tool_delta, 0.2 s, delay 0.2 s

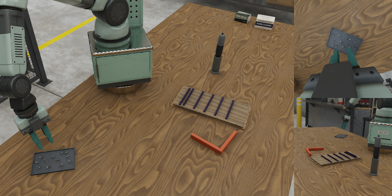R -343 715 611, 22 97 -13, -74 8 -66, 28. Camera 809, 1 65 76, 100 -1 0

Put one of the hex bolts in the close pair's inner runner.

R496515523502515471484
